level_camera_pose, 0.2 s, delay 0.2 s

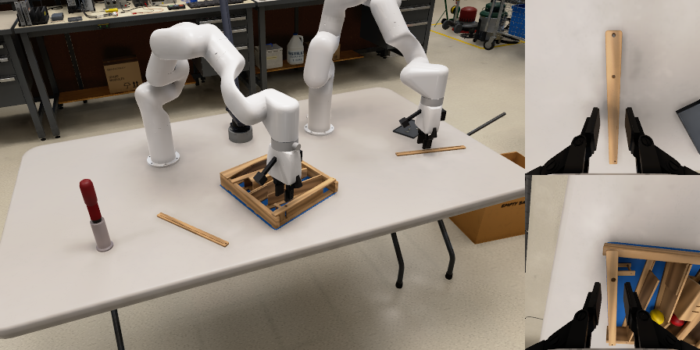R 37 718 1048, -2 100 0, -67 -1 74, 31. L 579 779 1443, 0 100 0, -15 0 99, 35. Camera 833, -2 53 85, 100 4 0
R509679512498600500433499574031 L645695611500600500485500599035

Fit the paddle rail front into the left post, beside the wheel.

L650701611500600500485500599035
